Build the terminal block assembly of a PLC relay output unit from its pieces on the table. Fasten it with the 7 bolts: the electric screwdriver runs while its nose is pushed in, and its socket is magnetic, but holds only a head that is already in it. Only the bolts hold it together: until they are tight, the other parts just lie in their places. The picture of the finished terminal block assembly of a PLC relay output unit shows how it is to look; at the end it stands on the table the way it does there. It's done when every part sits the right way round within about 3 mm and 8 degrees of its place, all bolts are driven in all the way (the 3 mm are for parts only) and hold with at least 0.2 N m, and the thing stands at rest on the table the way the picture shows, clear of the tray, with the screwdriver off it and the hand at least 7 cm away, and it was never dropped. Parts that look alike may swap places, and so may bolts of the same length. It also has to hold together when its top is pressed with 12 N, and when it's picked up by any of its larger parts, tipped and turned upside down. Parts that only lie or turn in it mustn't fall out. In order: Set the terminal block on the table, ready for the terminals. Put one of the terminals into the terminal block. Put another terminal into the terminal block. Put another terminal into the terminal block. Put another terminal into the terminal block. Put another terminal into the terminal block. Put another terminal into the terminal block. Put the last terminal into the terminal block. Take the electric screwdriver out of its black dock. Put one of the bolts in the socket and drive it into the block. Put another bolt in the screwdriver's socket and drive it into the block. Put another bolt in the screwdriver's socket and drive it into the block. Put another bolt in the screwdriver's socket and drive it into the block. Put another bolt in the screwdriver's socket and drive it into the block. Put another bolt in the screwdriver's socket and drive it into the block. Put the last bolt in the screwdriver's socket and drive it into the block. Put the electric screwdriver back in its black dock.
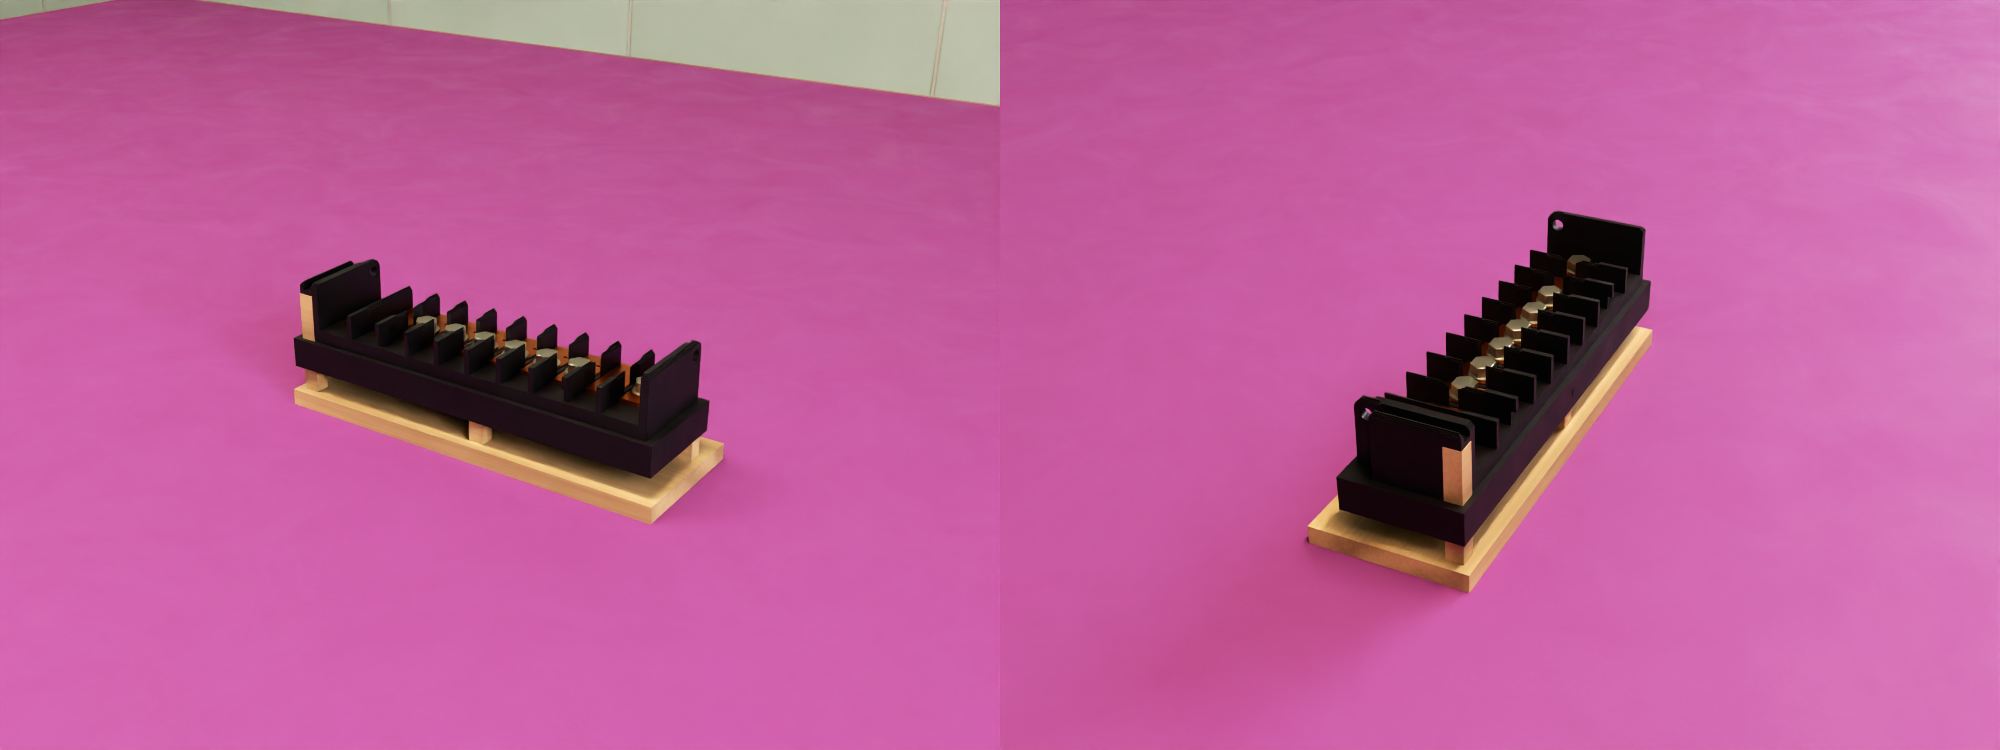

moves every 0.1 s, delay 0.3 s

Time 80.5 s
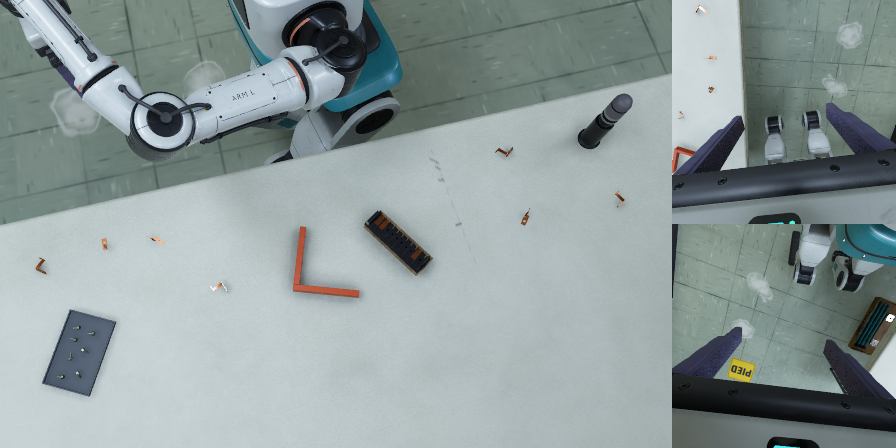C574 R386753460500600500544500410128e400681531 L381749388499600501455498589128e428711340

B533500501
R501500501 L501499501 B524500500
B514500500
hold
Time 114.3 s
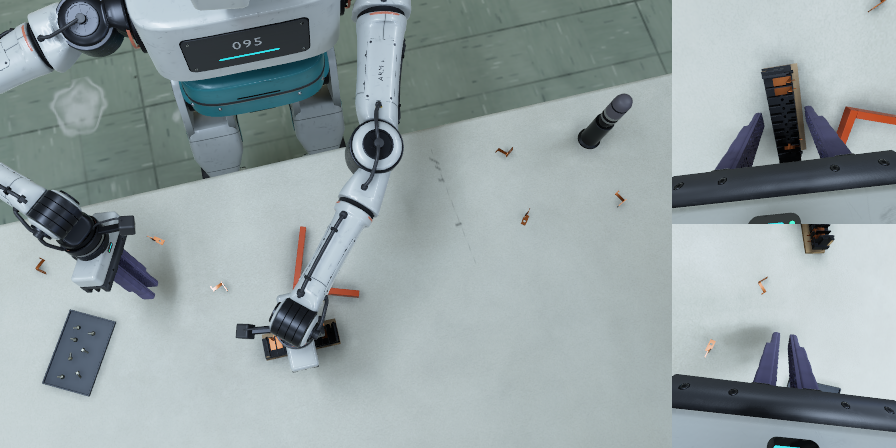C574 R414797302531591474492476403014e331737362 L485816280498600501476499597064e515741349

R512505501496476508500
R514506501496471510500
R516508501496468510500 L500500500
R516508501496467510500
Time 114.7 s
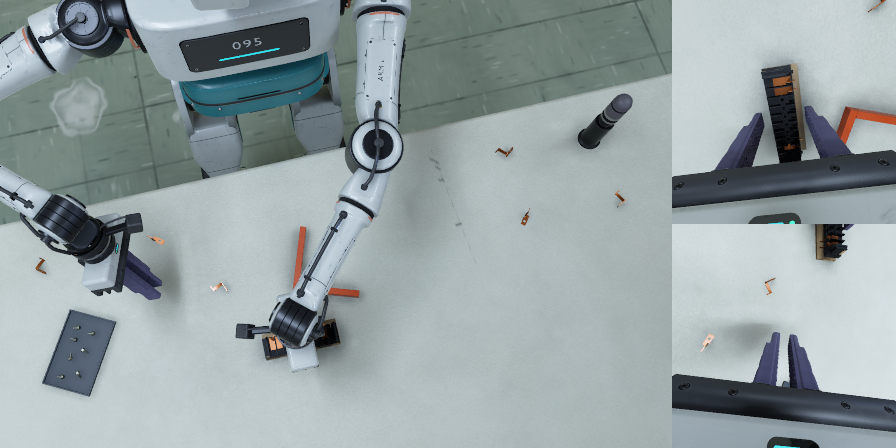C574 R418798302529593479520473406014e335738356 L485817280498600501476499597064e515742349

R516507502497466510500
R517507502497466509500
R517507502497467508500e521501480
R517507503497467508500
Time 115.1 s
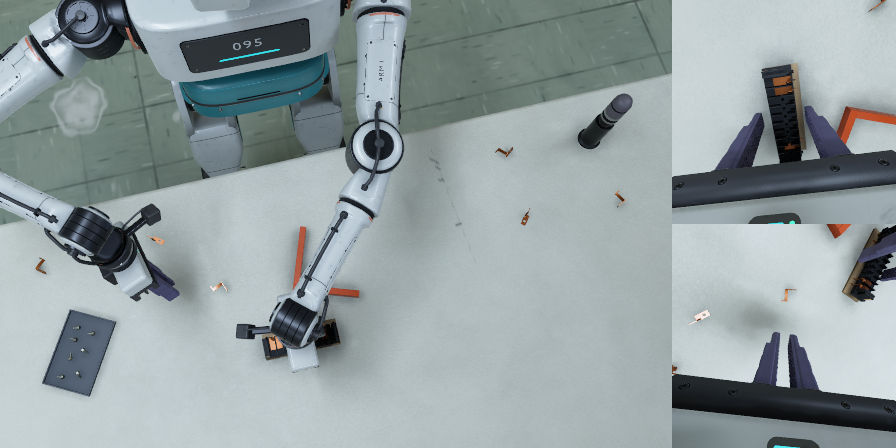C574 R425802303523596487567475430014e343741346 L485816280498600501476499597064e515742349

R517506503498466508500
R516507502498465507500
R516507502499466506500
R516507503499466506500
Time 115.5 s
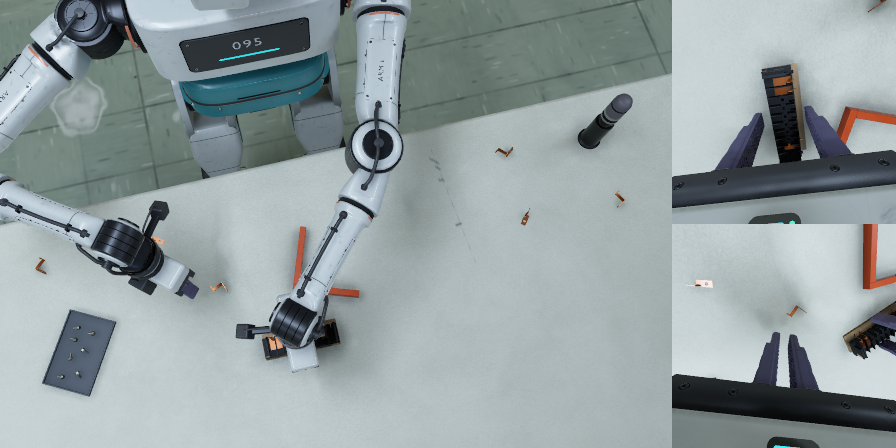C574 R432805304516599494595483474014e353742337 L485817280498600501476499597064e515741349

R516507502499466506500e524499485
R515507502500467505500 Le502498499
R514505502500471504500
R511503501500478503500
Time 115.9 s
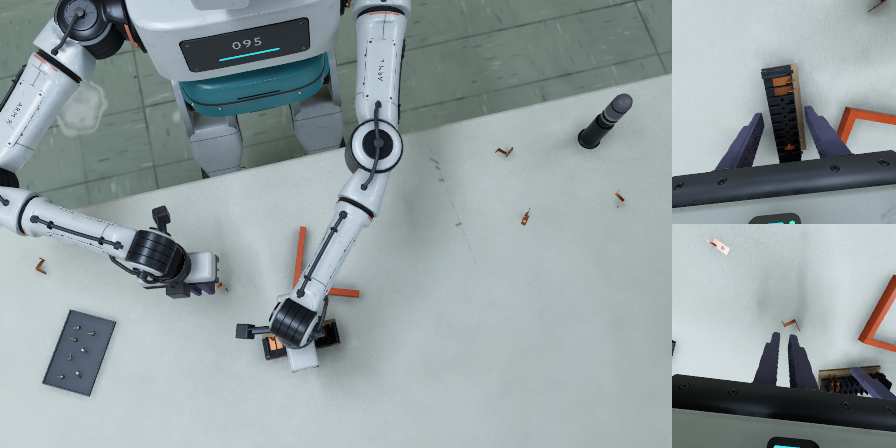C574 R439808305508600499596492527014e363742330 L485817280498600501476499597064e515742349

R507502501500485502500
R504502501500492501500
hold
hold
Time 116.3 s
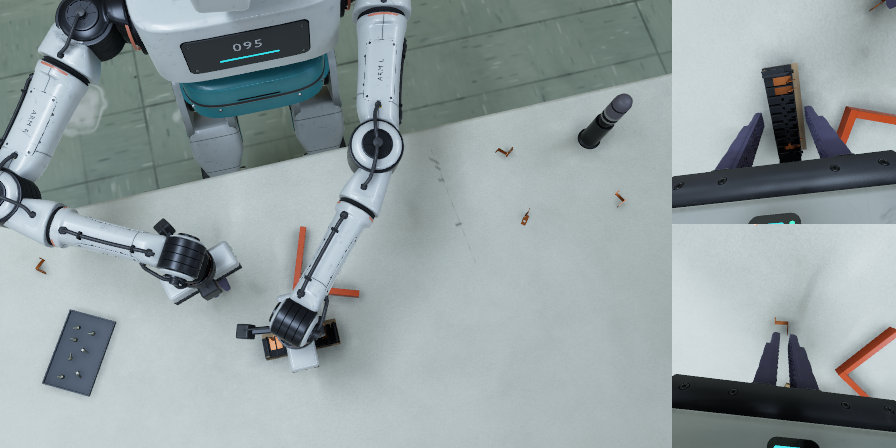C574 R444810305503600501581497559014e371743327 L485816280498600501476499597064e515741349

R500500500500500500500
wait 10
R500501500
R501503500
R501505500501500500500
R501509501
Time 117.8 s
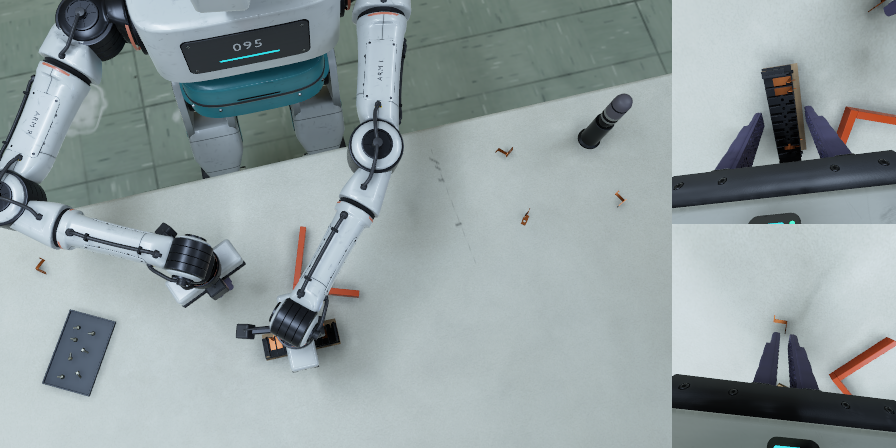C574 R445810305503600501579497561014e372743327 L485816280498600501476499597064e515741349

R501512501
R501512501
R501511500500500499500
R501510500
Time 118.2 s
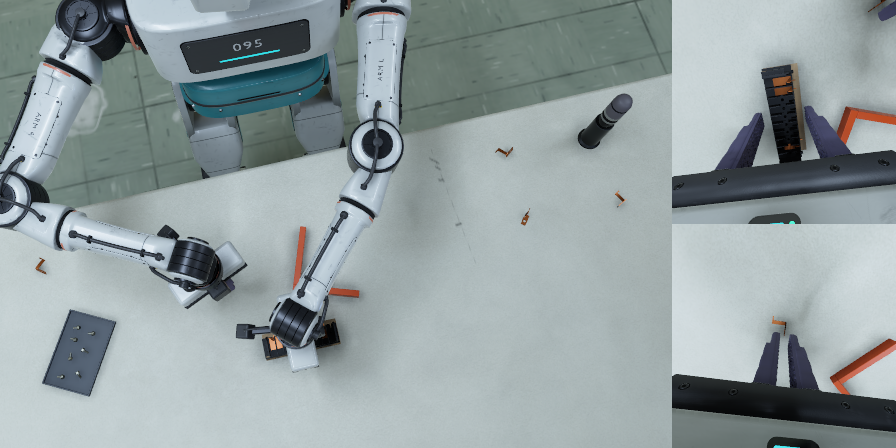C574 R445814305503600502579496561014e372745327 L485816280498600501476499597064e515741349

R500508500
R500505500
R500503500
R500502500
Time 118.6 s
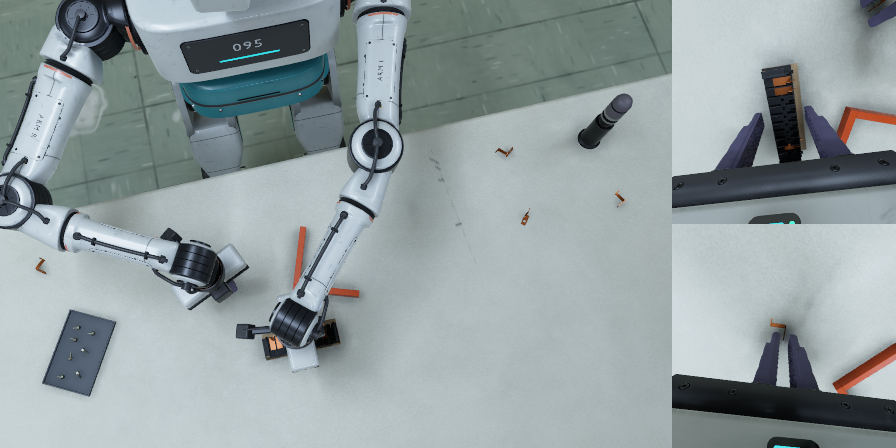C574 R446818305504600502579496561014e372747327 L485816280498600501476499597064e515741349

hold
hold
R500500500500500500486
hold
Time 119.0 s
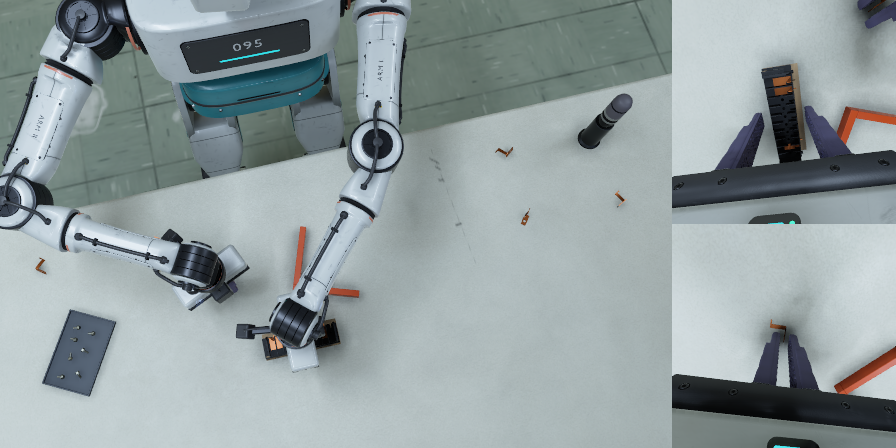C574 R446819305504600502579496561014e372747327 L485817280498600501476499597064e515741349

hold
hold
hold
hold
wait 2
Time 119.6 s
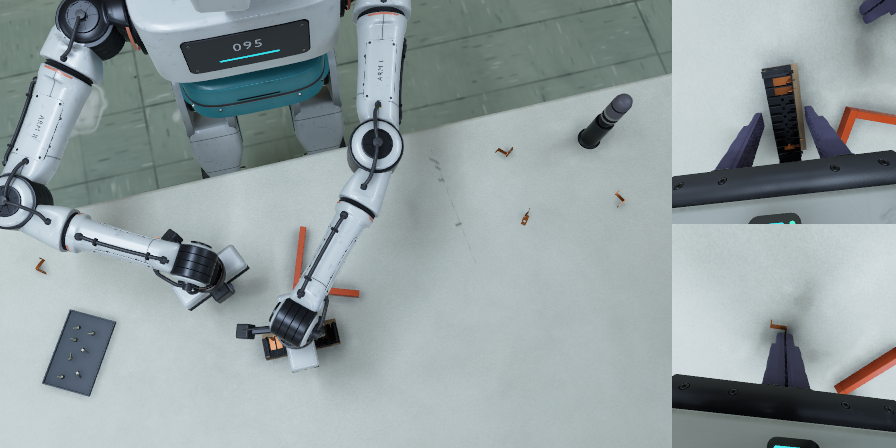C574 R446819305504600502579496561001e372747327 L485817280498600501476499597064e515741349

hold
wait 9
R500498500 L500498500
R500494501 L501494500
R499488502502500499500 L501488500
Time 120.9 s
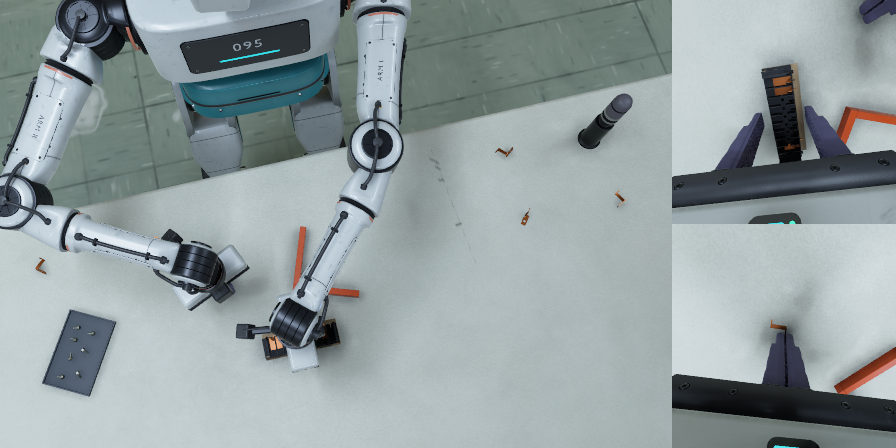C574 R446819305504600502579496561001e372747327 L485816280498600501476499597064e515741349

R498482503504500498500e496490500 L502482500499501500500
R497480505508501496500 L505479500497502498460
R497481506513502492500 L510480503493505496460
R502483504516503488500 L514484505490509494460
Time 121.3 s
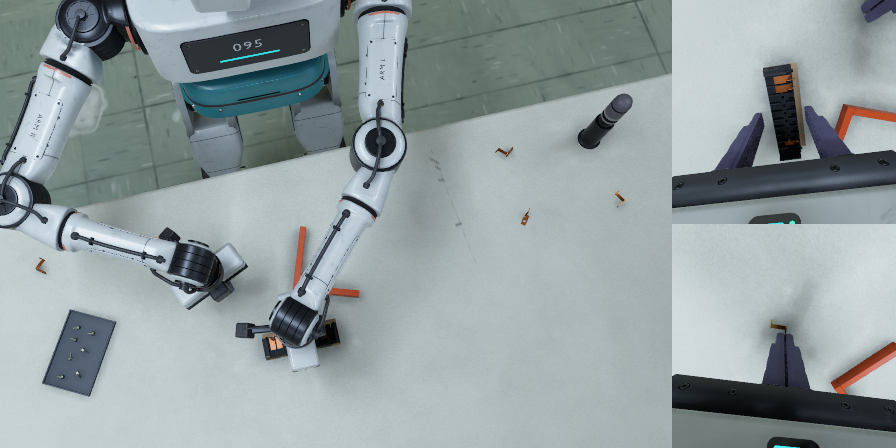C574 R445813306506600507579491560001e371745327 L485810280499600499477500597064e518738348

R511484499516505485500 L518488507486512492460
R519485491514506484500 L517492509484515492475
R529486483511507483500 L512494511483517493500
R536487477509508482500 L506494512482519494500
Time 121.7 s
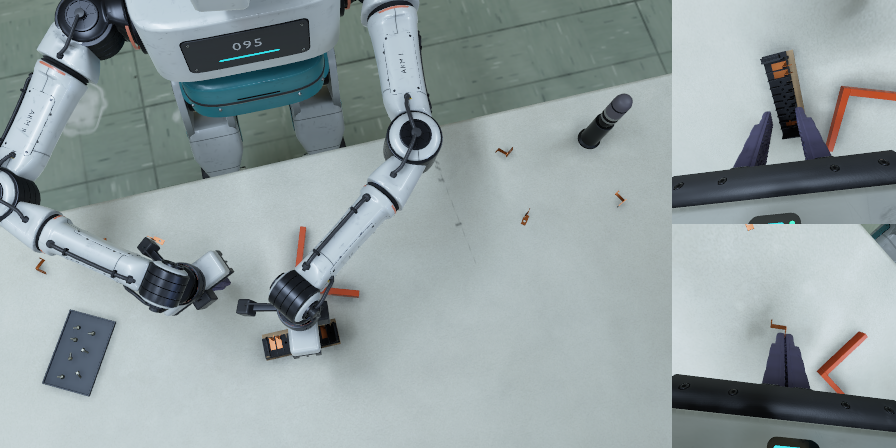C574 R446806307523594526579467552001e367745329 L491804281507598484490517598024e535734350

R538488475506509483500 L500493513483520495500
R535489475504508486500 L493493514484521496500
R528491480502506489500 L485492515484522498500
R519494486500504493500 L478492517485523500500
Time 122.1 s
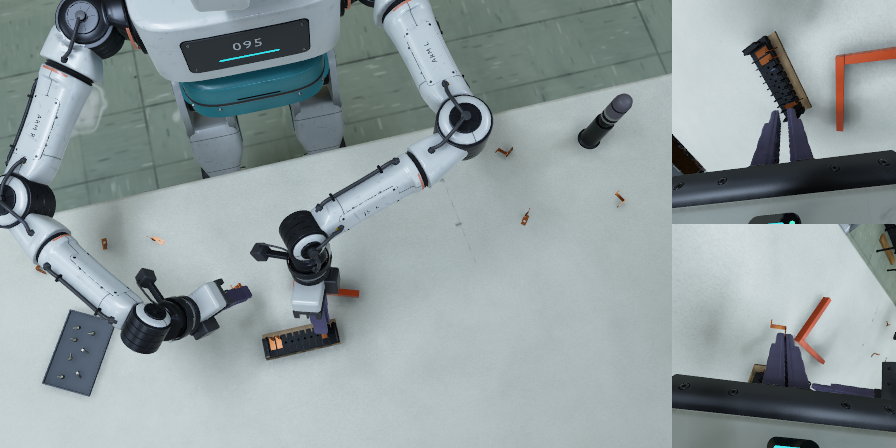C574 R461800298550580534571440536001e374750327 L494800286507589455519543588012e552732356

R509497493500502497500 L472493520487524501500
R503499497500501499500 L468493521488524502500e515503511
R501500499499501499500 L466495520490523503500
L467497517492521504500
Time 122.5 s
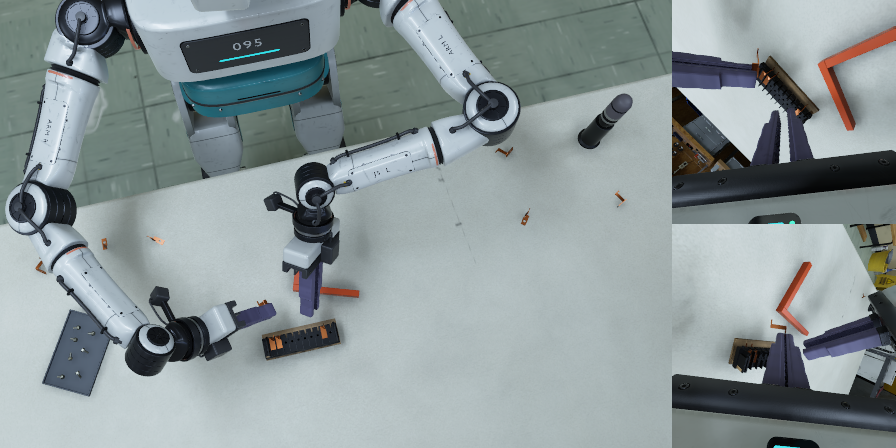C574 R470798292560573533566431530001e380752326 L485796294489576435547561563012e562733362

R500501500 L472501510495516504500
L479503503497510502500
L486506498499505501500
L493506495
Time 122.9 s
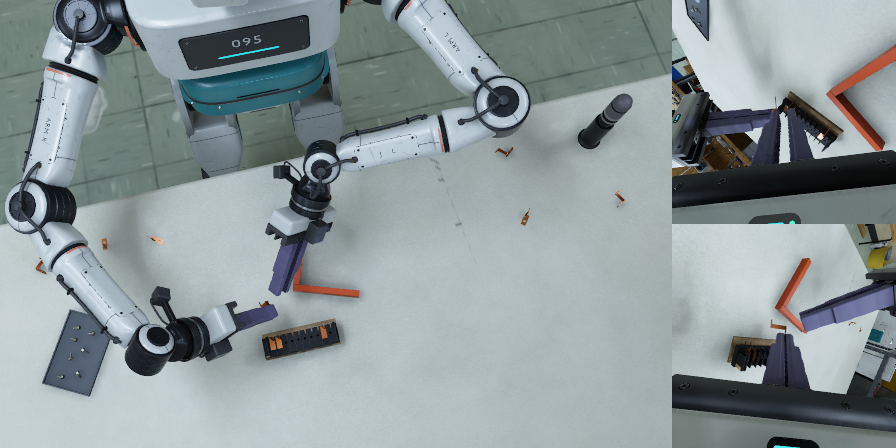C574 R470798291561572532566431530001e380751326 L469795301463565434560571537012e565736365

L497504497
hold
L500500499
hold
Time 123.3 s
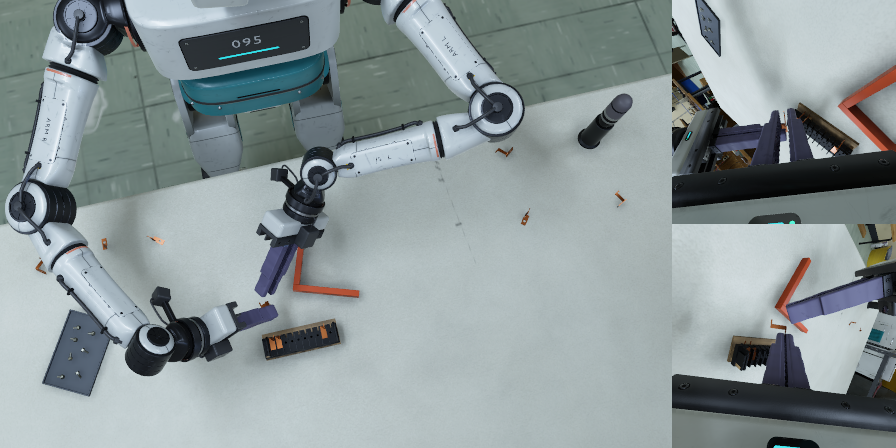C574 R470798291561572532566431530001e380751326 L466797300461565435561571535012e563738364

hold
L500500500
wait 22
L500501499
L499501498499500500500
L498502498
L498503497
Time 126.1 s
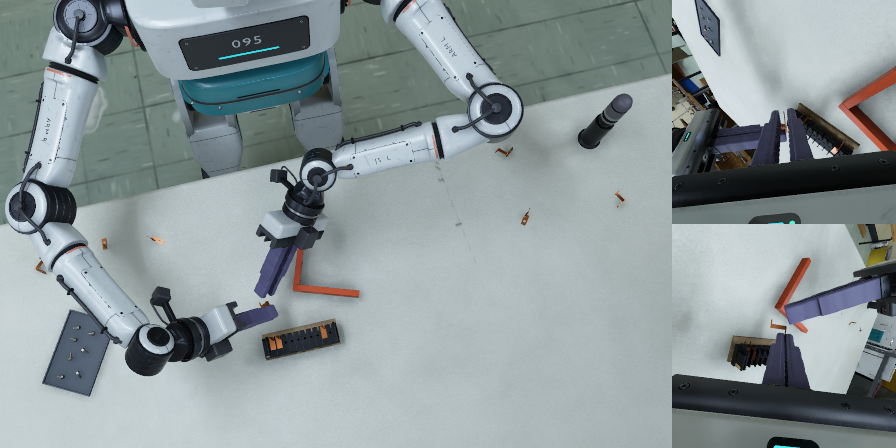C574 R470798292561572532566431530001e380751326 L466797300461565435561571535012e563738364

L498504496
L498504496
L497504496
L497504496
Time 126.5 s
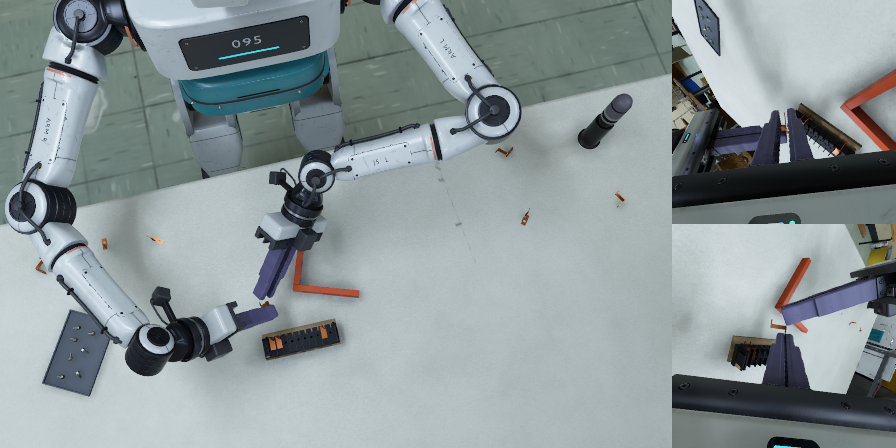C574 R470798292561572532566431530001e380751326 L465799298461564434561572534012e562739363

L498503497
L499502498
L499501499
hold
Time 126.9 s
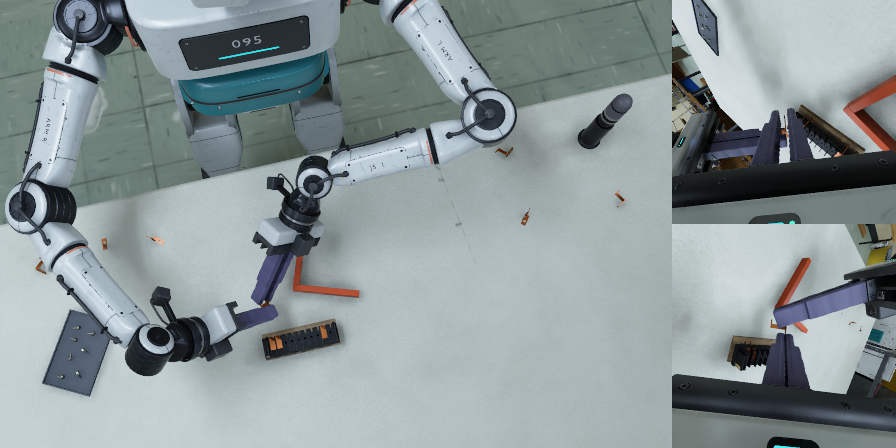C574 R470798292561572532566431530001e380751326 L464800297461564434561572534012e561740362

hold
hold
hold
hold
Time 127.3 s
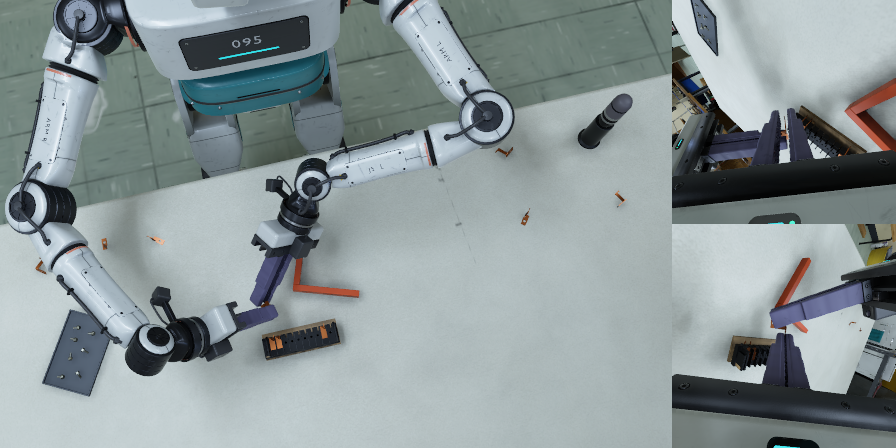C574 R470798292561572532566431530001e380751326 L464801296461564434561572534012e560740362

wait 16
L500500500500500500488
hold
hold
hold
R500500500500500500514
R500500500500500500513
hold
hold
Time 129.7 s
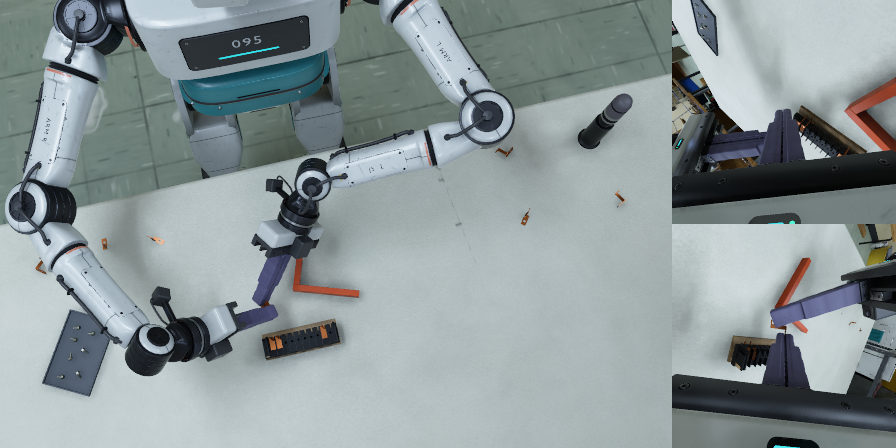C574 R470798292561572532566431530002e380751326 L464801296461564434561572534000e560740362

hold
hold
hold
hold
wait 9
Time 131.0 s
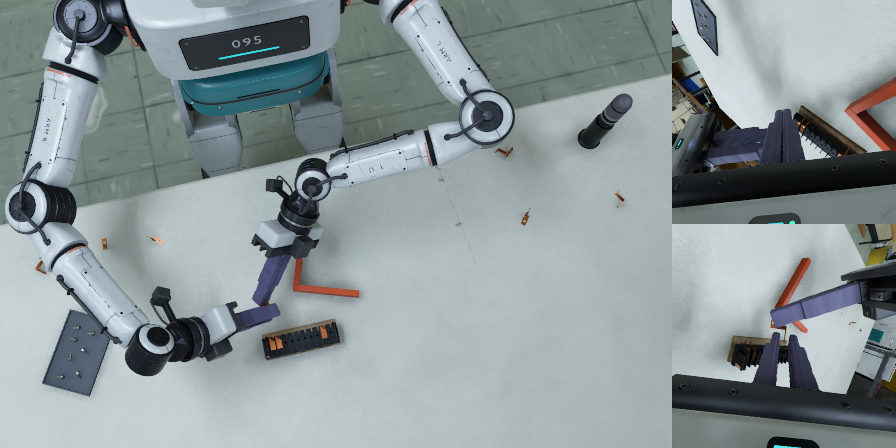C574 R470798291561572532566431530014e380751326 L464801296461564434561572534000e560740362

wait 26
R498498499
R496495498
R492491497
R488489496
R483489498498498502500
R478491502496496504500
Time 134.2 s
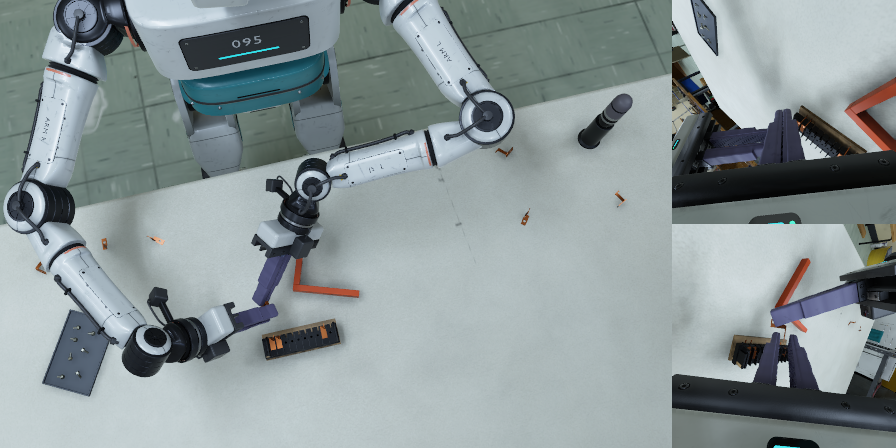C574 R467795291561572532566431530014e379750326 L464801296461564434561572534000e560740362

R473497509493494506500 L503501499500500498500
R468504517490491508500 L508502498500500494500
R465509523488489510500 L515503497501501489500
R465511526488487511500 L522505496502501484500
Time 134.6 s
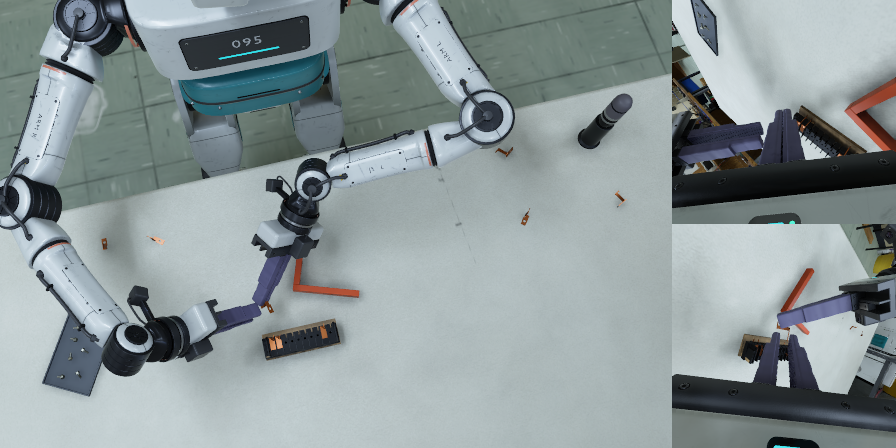C574 R459792292555578530567437538014e373747328 L465801296462565434562571534000e560740362

R464512528488486511500e473491513 L528507494504503479500
R463512528489486511500 L532508494506504476500
R463511529489487511500 L534508495507505476500
R463511529489486511500 L534507497509507477500
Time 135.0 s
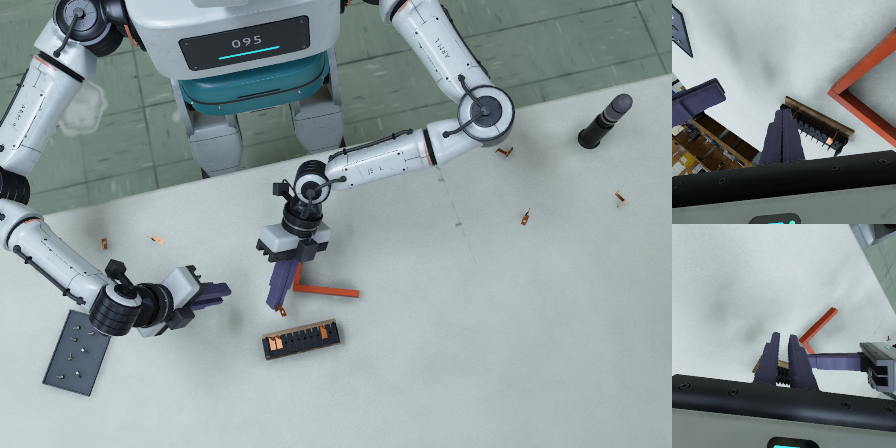C574 R441797304535591521566460564014e359744333 L476804294480576438580549534000e558731360

R463511529490486511500 L533508498510507479500
R463510528491486511500 L530509499511507481500
R465510528492486510500 L523512500509507485500
R468509527493487509500 L515513500507505490500
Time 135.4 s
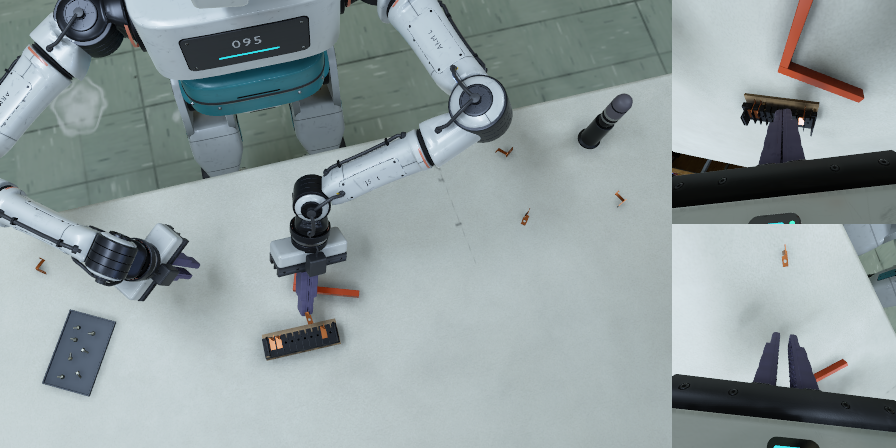C574 R427801315518598511557481580014e348741342 L488807293499586448593519530000e553720357

R475507522495489508500 L509512501504502495500
R482505516497492506500 L504509500501501498500
R490503509498496503500 L501506500
R496502504499498501500
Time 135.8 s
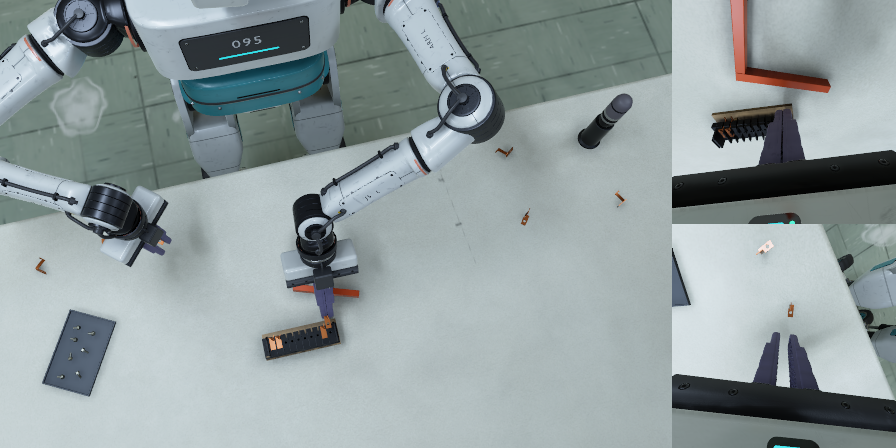C574 R412805328502600501540499592014e340739350 L496813293510590458597500524000e549719356

hold
hold
hold
hold
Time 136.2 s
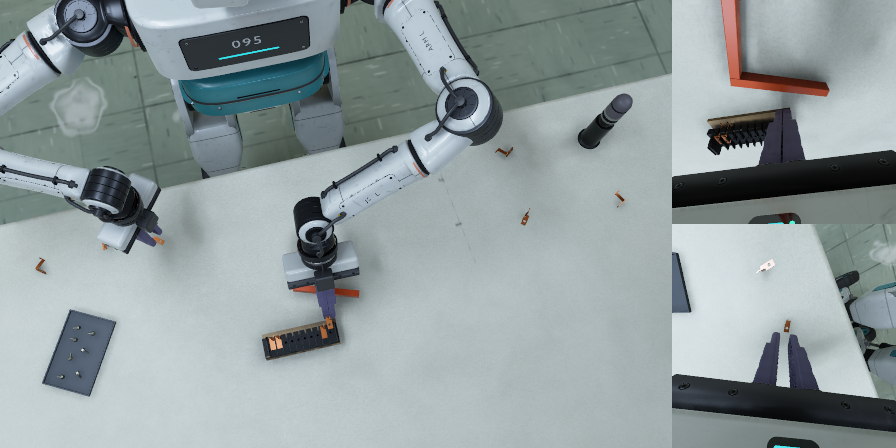C574 R410806329500600499537501593014e338739352 L496814293510590458597500524000e549720356

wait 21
L500502500
L500503499
L499503498
L499503499
L500504500499500500500
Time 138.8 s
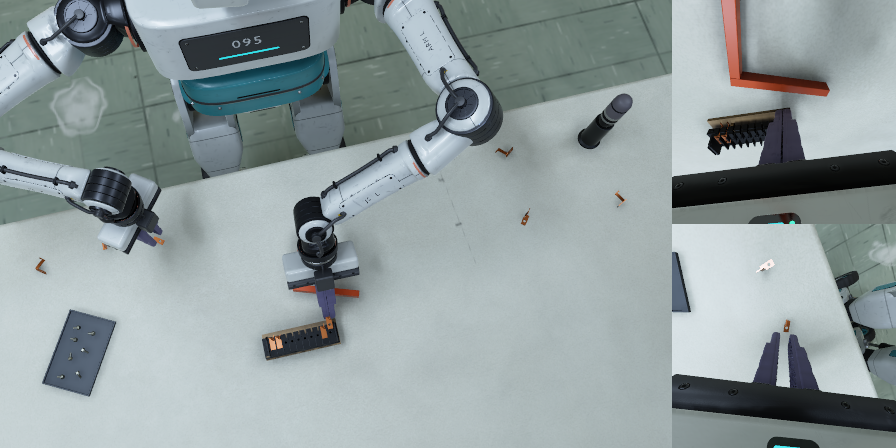C574 R410806329500600499537501593014e338739352 L496815293510590458597500524000e549720355

L500504500
L500503500
L500503499
L500504499
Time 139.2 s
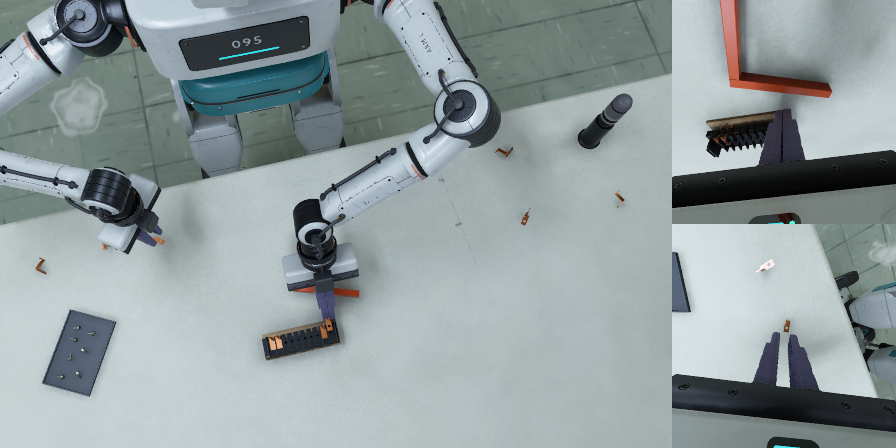C574 R410806329500600499537501593014e338739352 L496816292510590457597500524000e549721355

L500503499
L500502499
L501501498
L501501498
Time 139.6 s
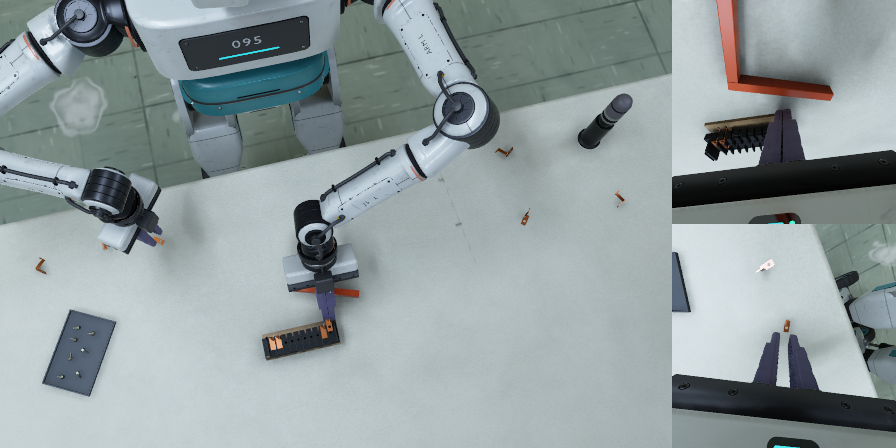C574 R410806329500600499537501593014e338739352 L496817292510590457597500524000e548722355

hold
L501500499
L501500499500500500514e497496499
L501500500500499500507
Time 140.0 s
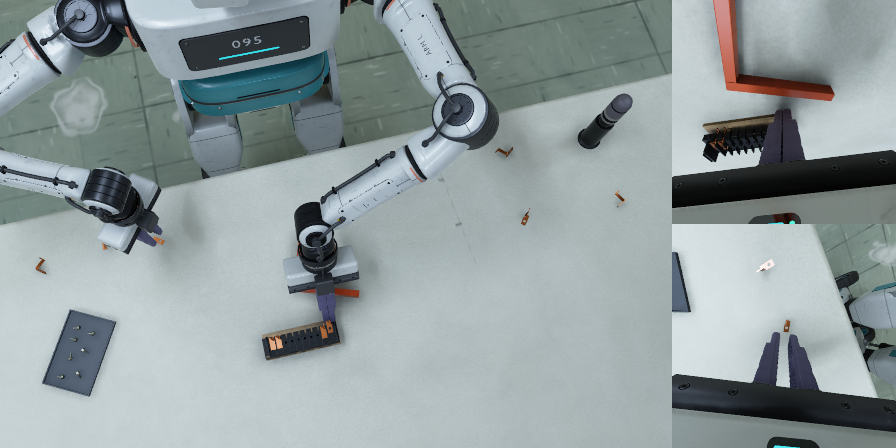C574 R410806329500600499537501593014e338739352 L496818291510590457597500524000e548723355

hold
hold
L499500500
hold
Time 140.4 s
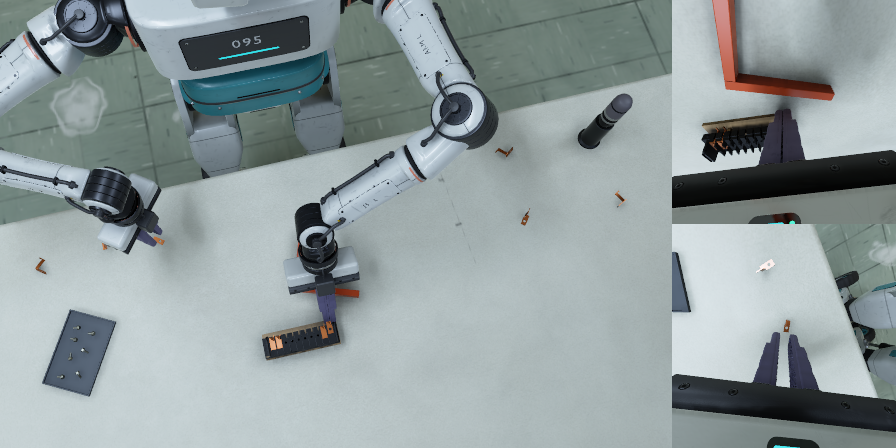C574 R410806329500600499537501593014e338739352 L497818291511590457597500524007e548722355

hold
hold
hold
hold
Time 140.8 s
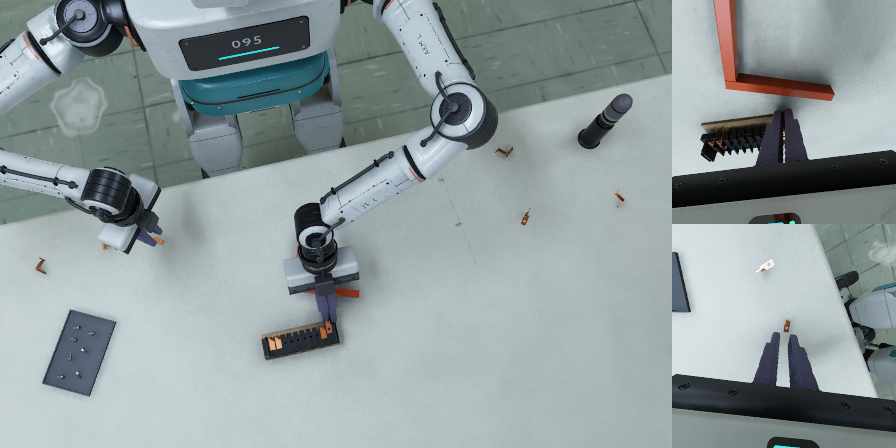C574 R410806329500600499537501593014e338739352 L496818291510590457597500524004e548722355

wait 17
L500500501
L499500503
L499499504
L499498505
L499496504502500500500
L499494503505500501500
L498494501510500502500
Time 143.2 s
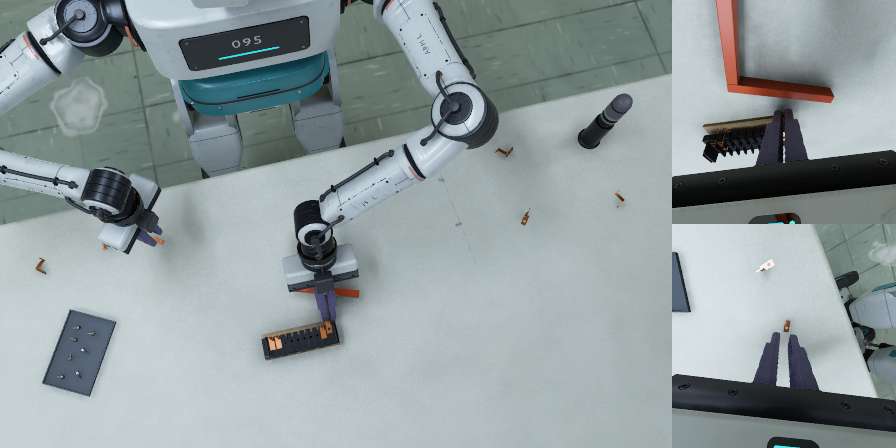C574 R410806329500600499537501593014e338739352 L496817293510590457597500524004e548721355

L497495499514500503495
L497496498514500503500
L498497498511500503500
L498498498506500502500
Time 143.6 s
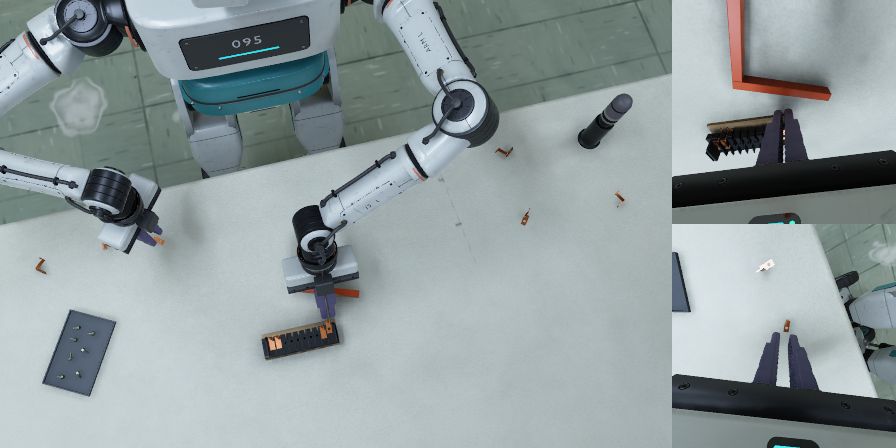C574 R410806329500600499537501593014e338739352 L495815293508595470597500524004e547720355

L500499498502500501500
L501500498
L501500498
L501500498
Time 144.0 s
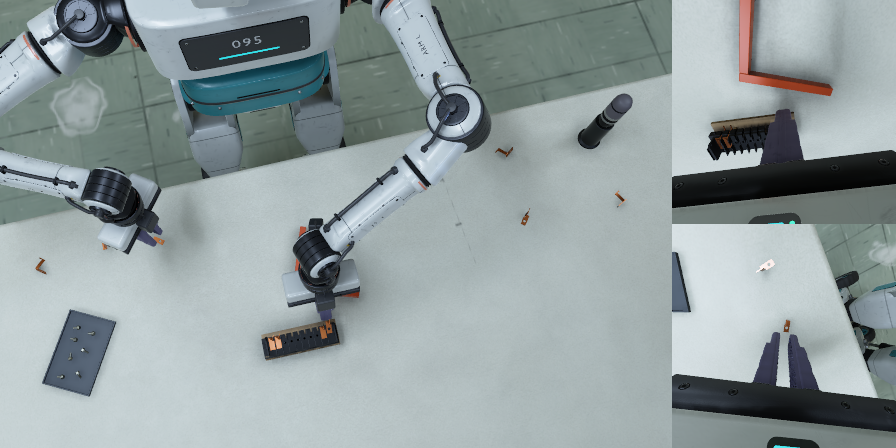C574 R410806329500600499537501593014e338739351 L494814292505598480597500524000e546722354

hold
L502500499
L502500499
L502500499
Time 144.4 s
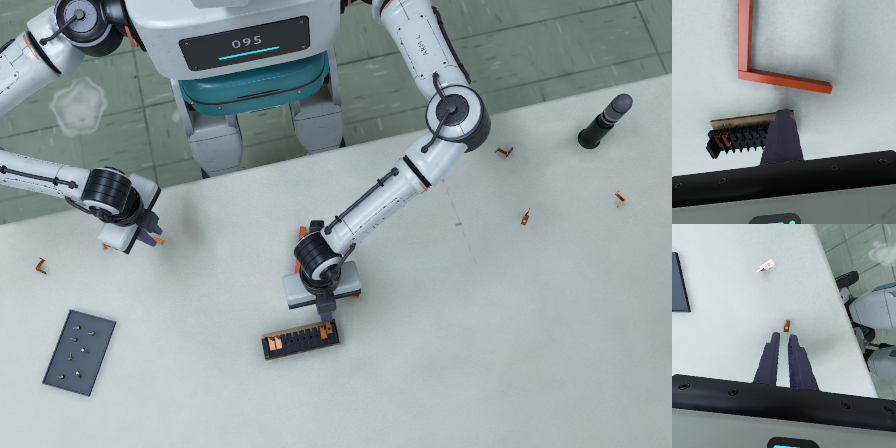C574 R410806329500600499537501593014e338739351 L495814292505598480597500524000e546722354

L501501498
L501501498
L501500498
L501500498
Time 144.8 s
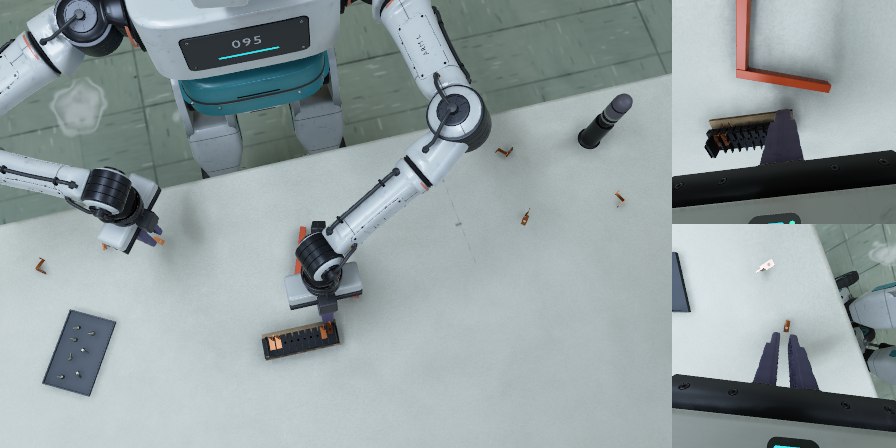C574 R410806329500600499537501593014e338739352 L495814291505598480597500524000e546722354

L500500498
L500500498
L500500498
hold
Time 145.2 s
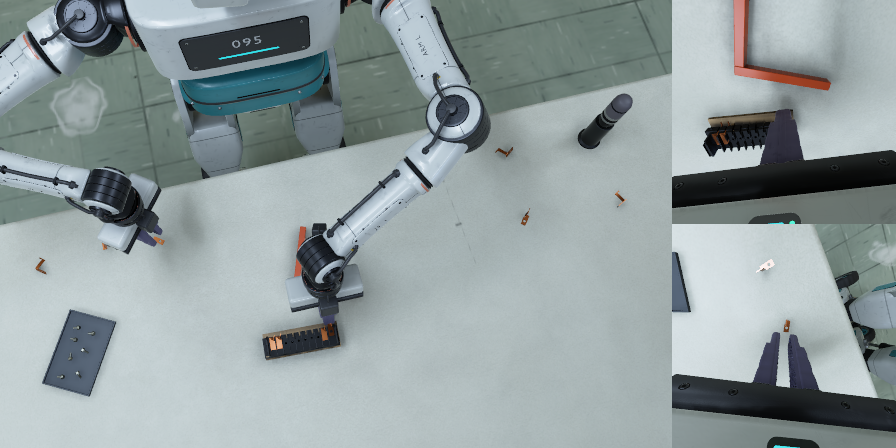C574 R410806329500600499537501593014e338739352 L496814290505598480597500524000e545723354

hold
L500500501
L500499502
L500497504
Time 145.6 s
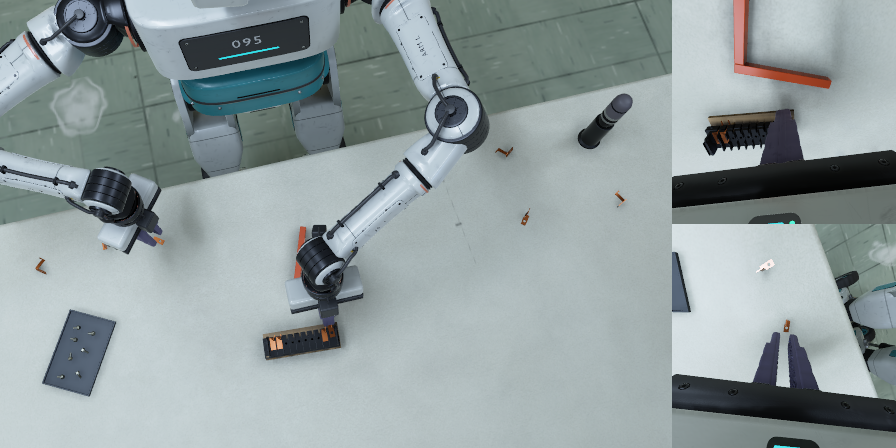C574 R410806329500600499537501593014e338739352 L496814290505598480597500524000e545723354

L499495506
L498493506
L498492505
L498492504
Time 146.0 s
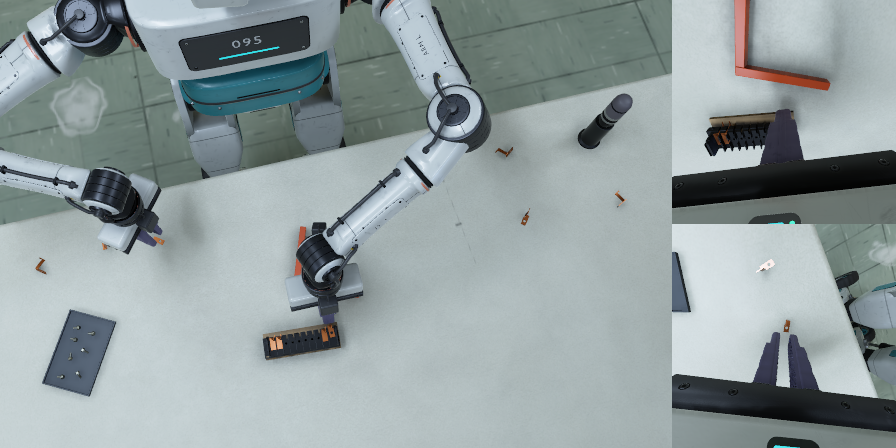C574 R410806329500600499537501593014e338739352 L495813292505598480597500524000e546722354

L499494503
L499497502
hold
hold
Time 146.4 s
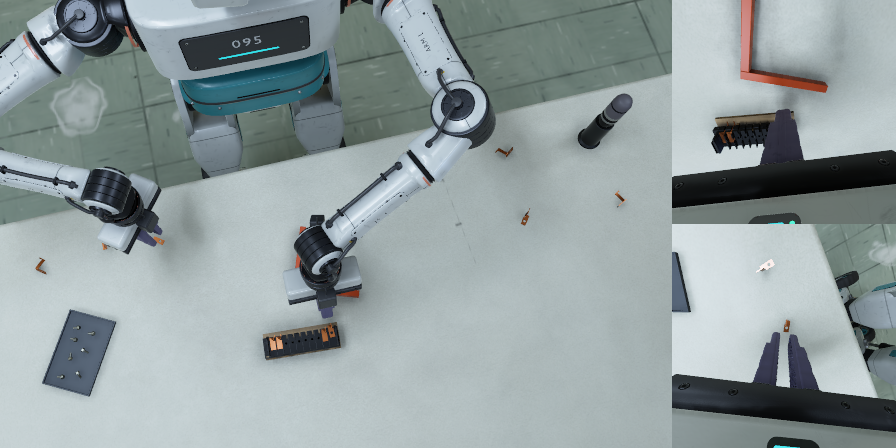C574 R410806329500600499537501593014e338739352 L495810293505598480597500524000e547720355

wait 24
L501503498501501500500
L502506496501503500500
L501508496500504500500
L501509495500503500500
